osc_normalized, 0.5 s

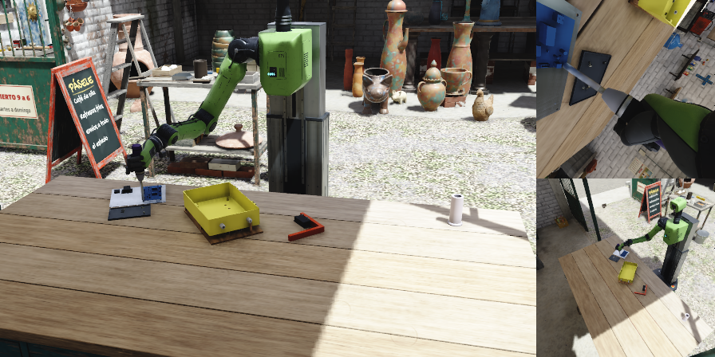R 616 -422 920, 63 -76 -16, 72 65 -24, 0, tips 36 64 103, 20 35 72, 5 34 72, -9 30 67. Base. Camera 2144 785 1590, -86 -36 -37, -37 93 -3

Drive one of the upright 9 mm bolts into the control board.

[0.000, 0.000, 0.000, 0.000, 0.000, 0.000, 1.00, 0.000, 0.000, 0.000, 0.000, 0.000, 0.000, 0.000, 0.000, 0.000, 0.000, 0.000, 0.000, 0.000, 0.000, 0.000]
